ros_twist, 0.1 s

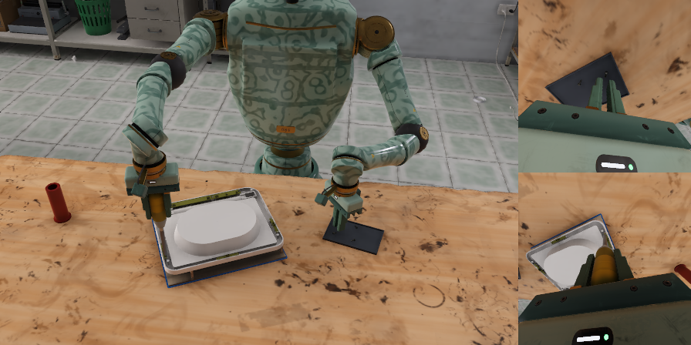R 675 -253 199, -1 0 -100, 26 -97 0, 33. L 486 174 34, 0 0 -100, -83 -55 0, 10. Base. Camera 1470 75 937, -79 -10 -60, -12 99 0

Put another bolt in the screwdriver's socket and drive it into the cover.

right_twist: {linear: {x: -0.001, y: 0.004, z: 0.005}, angular: {x: -0.12, y: -0.07, z: 0.01}}
right_gripper: {position: 0.000}
left_twist: {linear: {x: 0.000, y: 0.000, z: 0.000}, angular: {x: 0.00, y: 0.00, z: 0.00}}
left_gripper: {position: 0.010}
cmd_vel: {linear: {x: 0.000, y: 0.000}, angular: {z: 0.00}}
